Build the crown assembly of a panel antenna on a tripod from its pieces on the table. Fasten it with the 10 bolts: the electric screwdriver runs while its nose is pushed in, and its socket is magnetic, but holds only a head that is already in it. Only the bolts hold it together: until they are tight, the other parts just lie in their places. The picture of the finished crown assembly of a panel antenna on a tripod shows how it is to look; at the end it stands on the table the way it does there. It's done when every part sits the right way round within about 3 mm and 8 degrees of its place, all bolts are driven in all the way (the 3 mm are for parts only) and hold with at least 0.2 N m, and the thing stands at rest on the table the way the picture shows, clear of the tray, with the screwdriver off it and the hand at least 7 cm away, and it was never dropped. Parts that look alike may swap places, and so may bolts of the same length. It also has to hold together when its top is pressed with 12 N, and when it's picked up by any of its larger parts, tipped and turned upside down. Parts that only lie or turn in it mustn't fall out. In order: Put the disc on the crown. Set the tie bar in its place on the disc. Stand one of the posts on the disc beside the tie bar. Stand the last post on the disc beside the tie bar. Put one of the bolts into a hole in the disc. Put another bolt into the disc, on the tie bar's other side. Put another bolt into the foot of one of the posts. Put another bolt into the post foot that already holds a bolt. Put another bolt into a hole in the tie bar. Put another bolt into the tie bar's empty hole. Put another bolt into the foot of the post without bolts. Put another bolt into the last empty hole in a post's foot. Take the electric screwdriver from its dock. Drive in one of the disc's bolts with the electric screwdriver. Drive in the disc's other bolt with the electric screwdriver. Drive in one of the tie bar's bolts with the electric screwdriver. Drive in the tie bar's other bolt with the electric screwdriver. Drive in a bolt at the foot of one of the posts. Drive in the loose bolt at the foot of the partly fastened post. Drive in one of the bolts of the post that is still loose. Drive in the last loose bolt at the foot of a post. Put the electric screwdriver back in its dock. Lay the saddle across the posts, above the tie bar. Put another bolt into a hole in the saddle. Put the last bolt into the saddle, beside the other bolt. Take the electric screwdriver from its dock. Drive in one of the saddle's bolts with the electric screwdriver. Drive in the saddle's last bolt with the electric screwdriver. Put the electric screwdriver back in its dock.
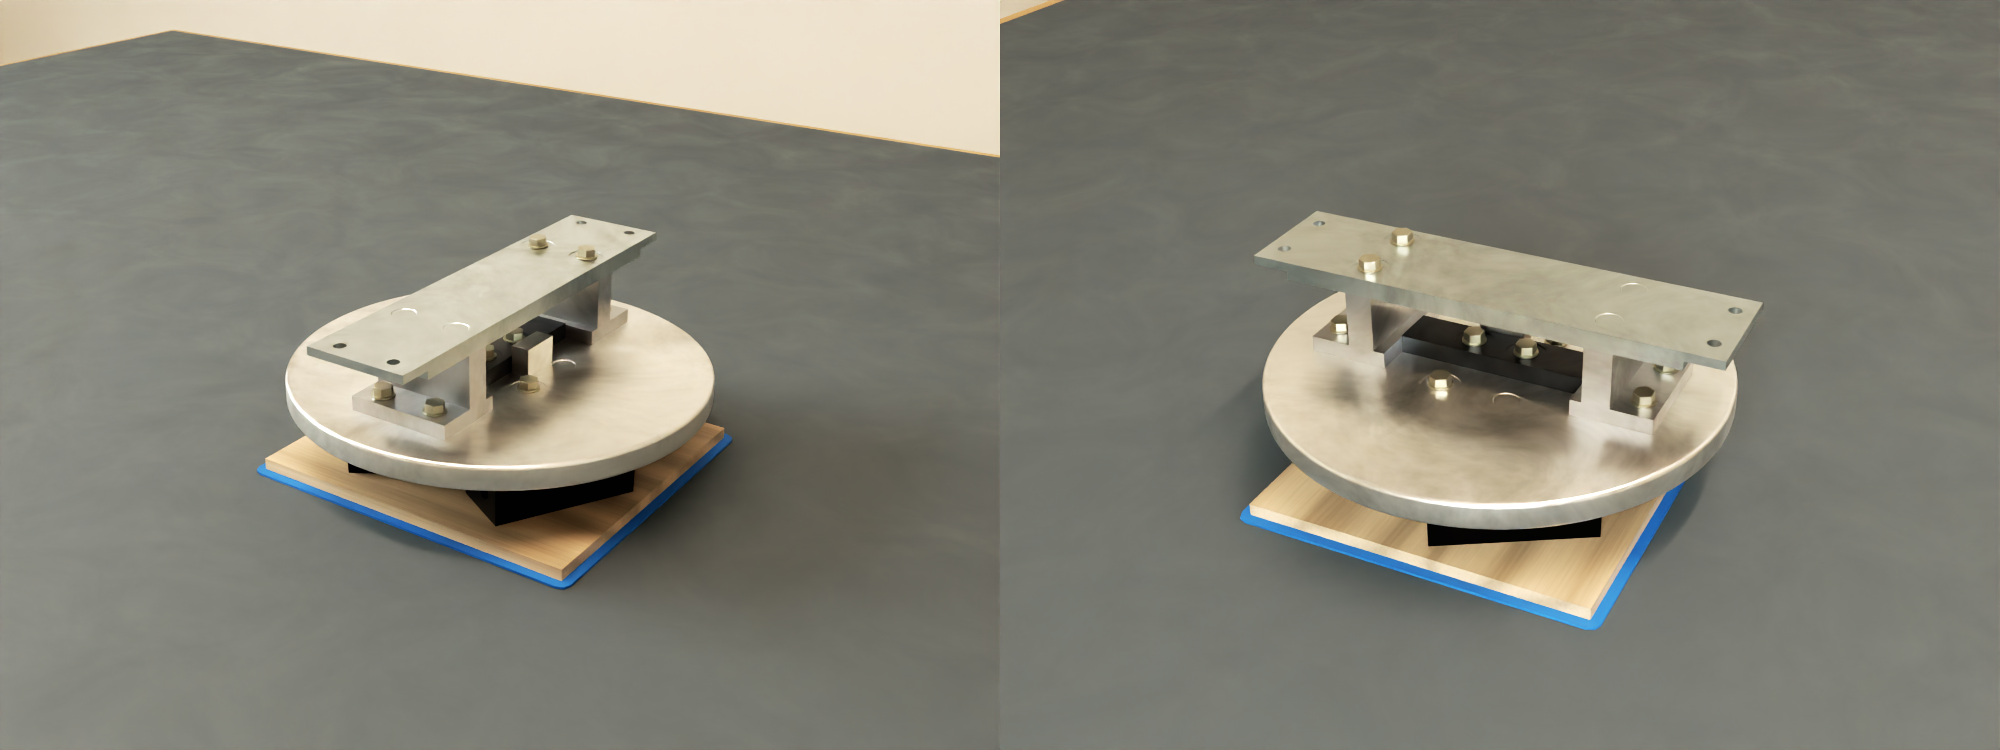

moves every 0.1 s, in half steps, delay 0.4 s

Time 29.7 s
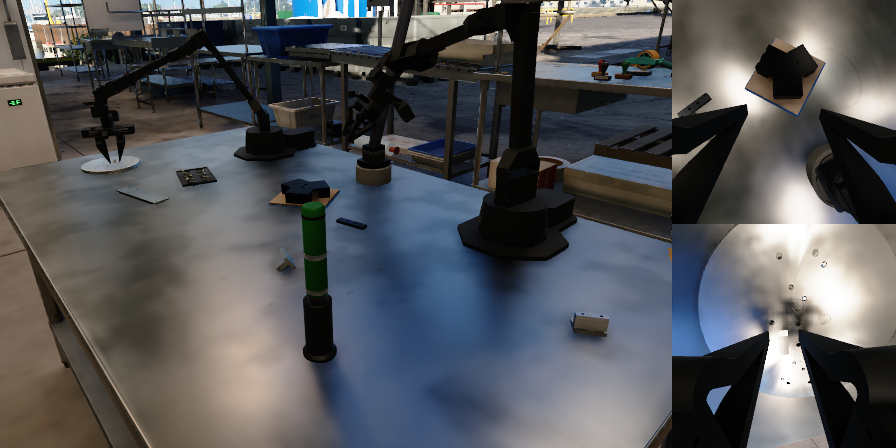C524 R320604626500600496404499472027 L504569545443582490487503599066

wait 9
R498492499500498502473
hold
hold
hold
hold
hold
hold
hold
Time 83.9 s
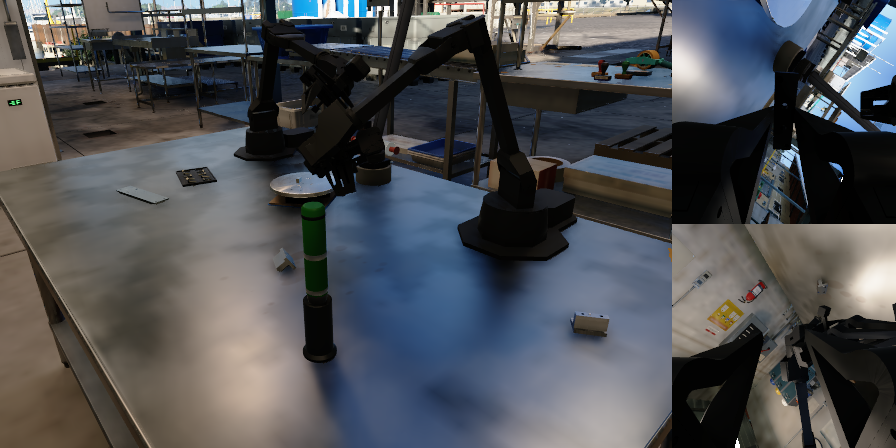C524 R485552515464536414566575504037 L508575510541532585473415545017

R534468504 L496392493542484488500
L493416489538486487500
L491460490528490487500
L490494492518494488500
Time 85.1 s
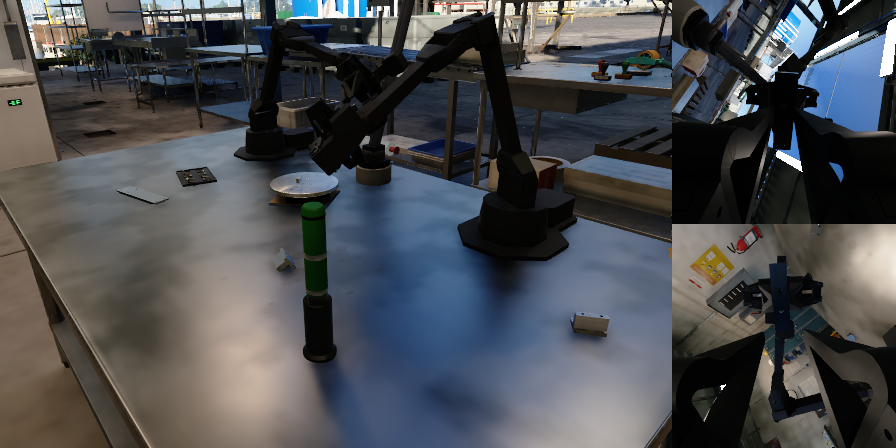C524 R508546518481522404556583507035 L504550511524483596445417499017

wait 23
R501478496
R497482486
R494484477497500497500
R490484465
R486484460497502497500
R486484460
R489484462
R490482465
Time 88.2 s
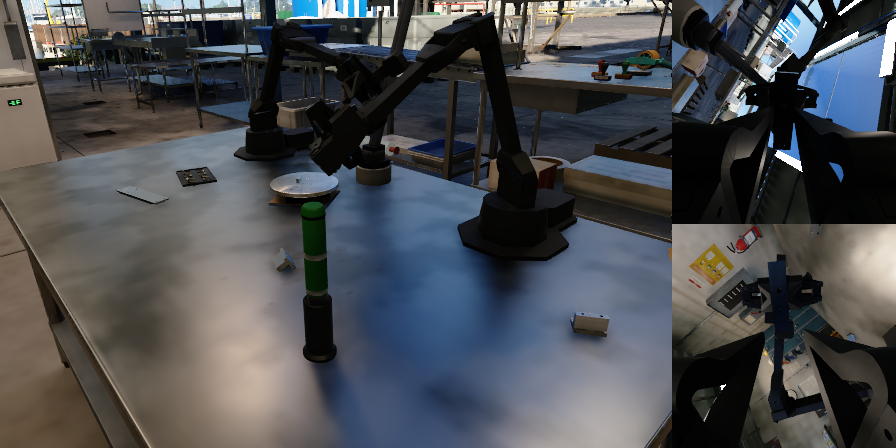C524 R508546517481522404556583508035 L504550511524483596444417499017

R493480469495502497500
hold
R497478488
hold
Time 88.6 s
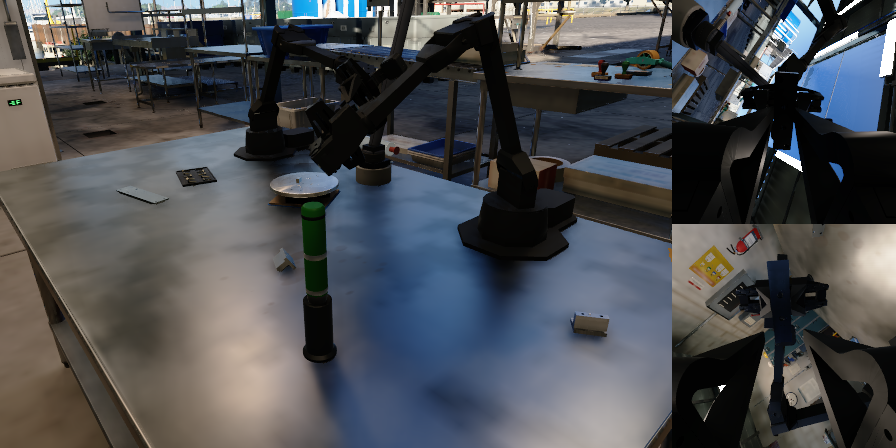C524 R506547511480522405556582507035 L504550511524483596444417499017

hold
hold
hold
hold
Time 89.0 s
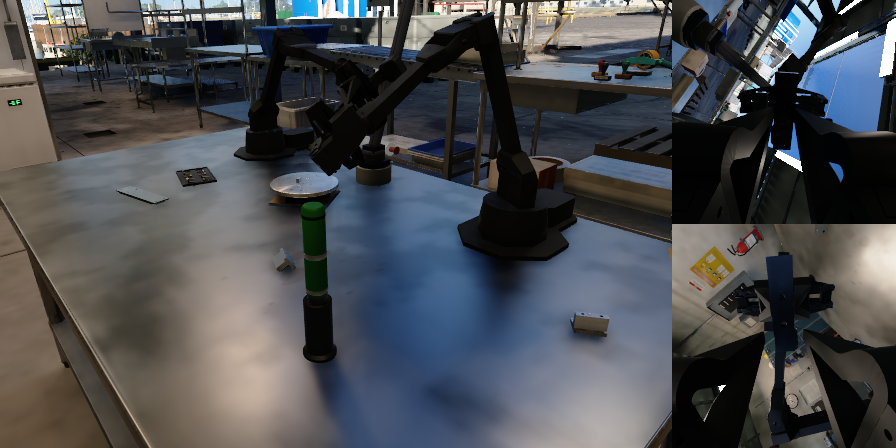C524 R505547508479522405556582507035 L504550511524483596444417499017

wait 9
R499478496495500497465
hold
hold
hold
hold
hold
hold
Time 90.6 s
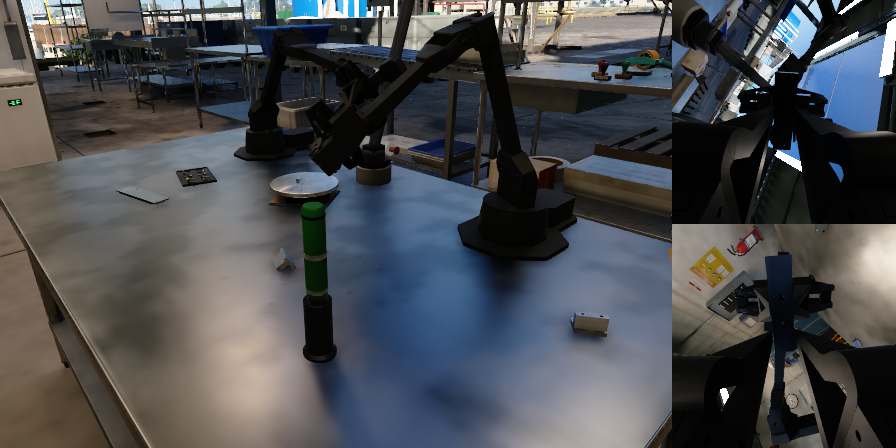C524 R505548507479522405556582507017 L504550511524483596444417499017

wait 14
L500492500502500501515
hold
hold
hold
hold
L497494488
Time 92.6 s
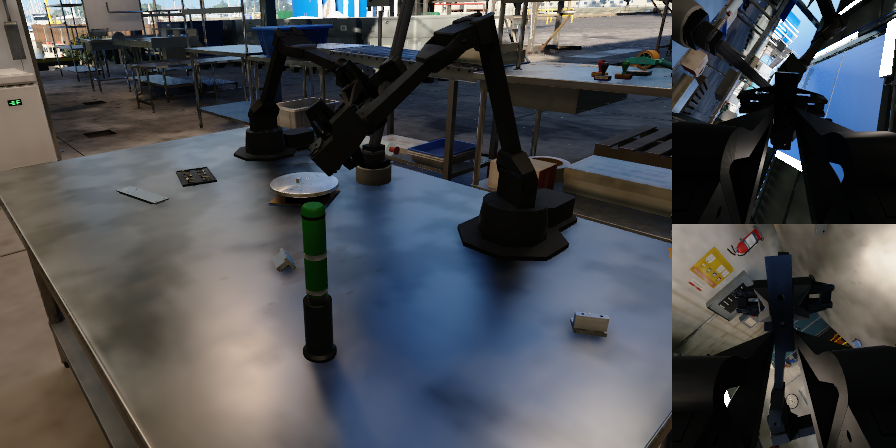C524 R505548507479522405556582507017 L504550511523483596444417499022

L494498475501500504500
L489508453495502503500
L483518438489502505505
L482532441478506503500
L484546457466508504508
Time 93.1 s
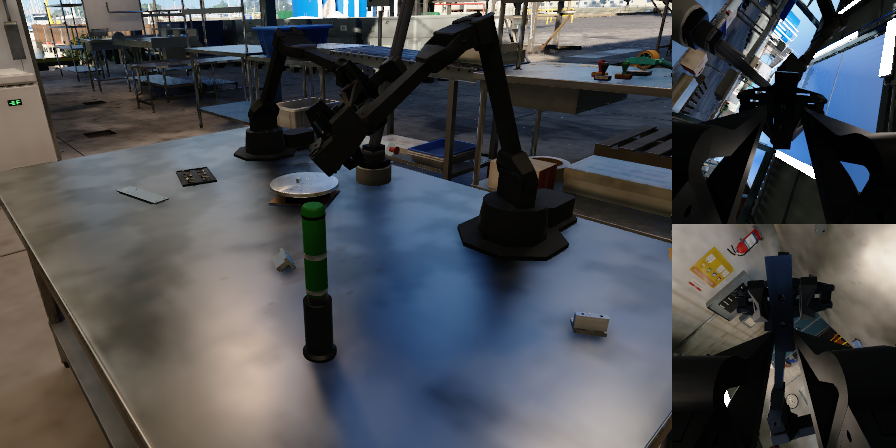C524 R505548507479522405556582507017 L504550510524482596444417499032

R489476498497504495500 L485554473458510504500
R475478500500508490500 L486560485452510507504
R454488498506516482500 L484560485450510508500
R436500499511524477500 L481558482451510510504
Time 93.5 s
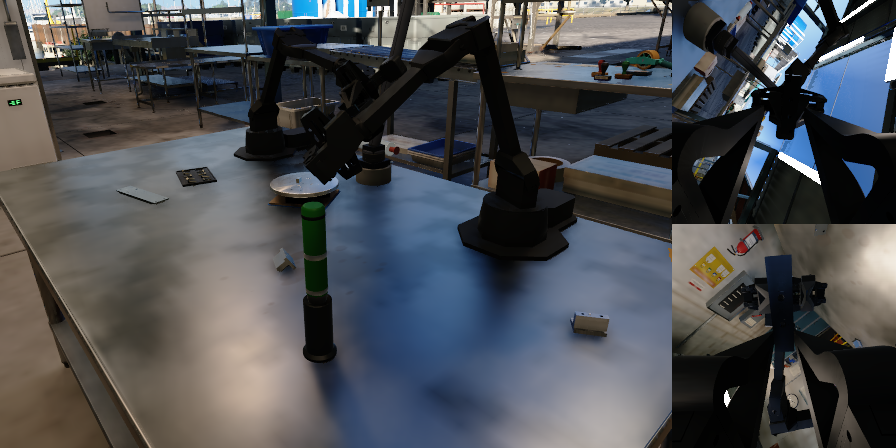C524 R505548507479522405556582507017 L502555502525490596444418506039

R422510500516530474500 L480556478451508510500
R419514505518532471500 L477556473449508512504
R424516510520532471500 L474554467450506514500
R431516512519532469500 L470550462450506516504
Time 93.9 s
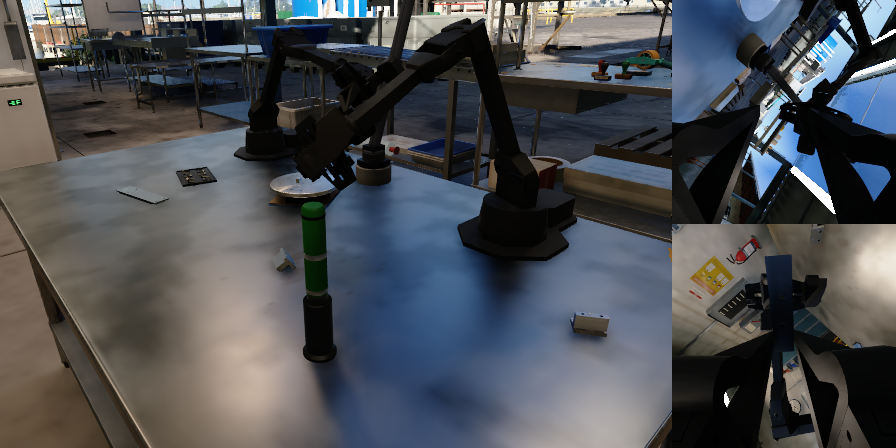C524 R502550507476527407560580508017 L500565499531515594446422530047

R438516517521532468500 L467546456452506515500
R445516519521532468500 L464542451450506516504
R450520522521530468500 L462540445451504518500
R455522525521530468500 L459536442451504518504
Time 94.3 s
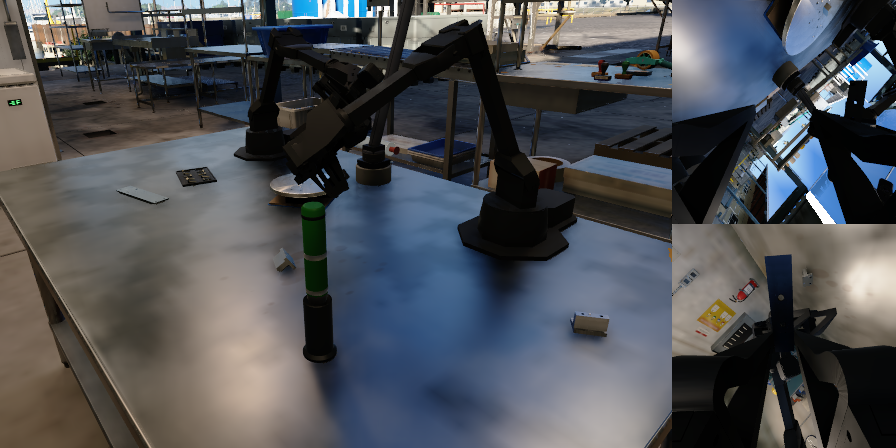C524 R490559508465543417571570507017 L498575494533541585451431553055

R459522528521528468500 L457530438451504520500
R464520529521528468500 L452526435453504519500
R470518530523526468500 L447520432454504521500
R475516533523526466500 L445516431454504523500
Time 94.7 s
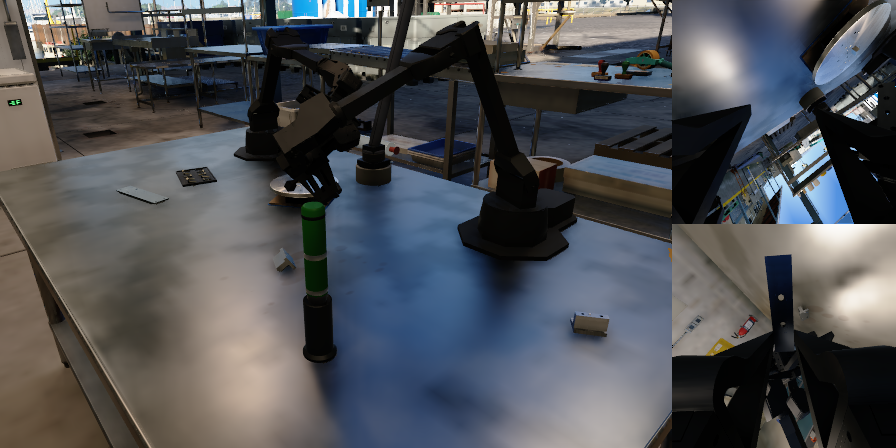C524 R481567512460561431582557503017 L493583487532564570457444571063

R481512533523526466500 L442508428453504526500
R487510534523526466500 L440502428453504526500
R494504534523524466500 L437494426453502526500
R498502535523522466500 L435488425453502528500
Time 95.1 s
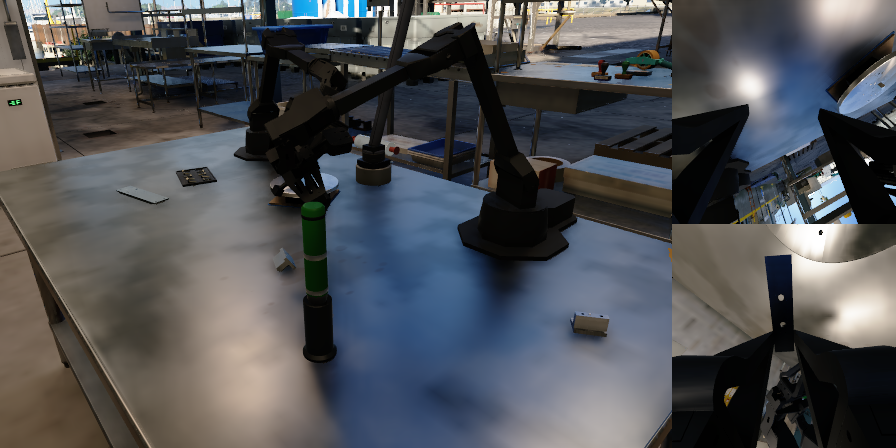C524 R475575517462577449590543498017 L487589476527582550462461584064

R502500534522522464500 L434482423455504527500
R506496534522520464500 L433476424455504527500
R510492533522520462500 L439474432461504526500
R514488532522518462500 L446472445468502522500
